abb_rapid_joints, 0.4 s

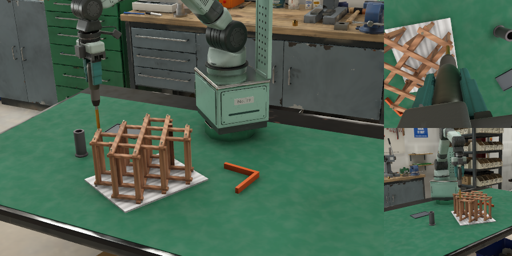R joints -22 38 1 72 0 70 3, 529 191 346, 1 1 -100, 34 -94 0, 34. Camera 739 1894 896, -27 -88 -40, -95 31 -3
MoveAbsJ [-22.2,38.0,0.7,72.0,-0.3,69.7,2.9], vmax, fine, tool0;
g_MoveTo 34.0;

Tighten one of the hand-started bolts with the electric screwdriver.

MoveAbsJ [-22.2,38.4,0.7,72.6,-0.3,68.7,2.9], vmax, fine, tool0;
g_MoveTo 0.0;
